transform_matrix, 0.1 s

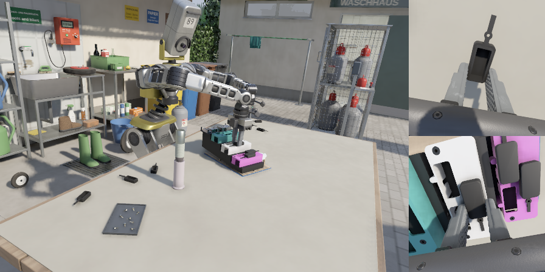R 520 -147 105, -2 0 -100, 91 -41 -2, 25. L 387 313 68, 0 1 -100, -13 -99 -1, 25. Base. Camera 960 -1260 526, -46 83 -32, 86 50 7
right matrix: 0.414 0.910 -0.025 0.520 0.910 -0.414 -0.005 -0.147 -0.015 -0.021 -1.000 0.105; gripper: 0.025
left matrix: 0.992 -0.126 -0.001 0.387 -0.126 -0.992 0.006 0.313 -0.002 -0.006 -1.000 0.068; gripper: 0.025
base: 0.000 0.000 0.000

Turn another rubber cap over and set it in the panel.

right matrix: 0.414 0.910 -0.017 0.520 0.910 -0.414 -0.002 -0.146 -0.009 -0.014 -1.000 0.102; gripper: 0.040
left matrix: 0.992 -0.127 -0.004 0.388 -0.127 -0.992 0.005 0.313 -0.004 -0.004 -1.000 0.068; gripper: 0.015
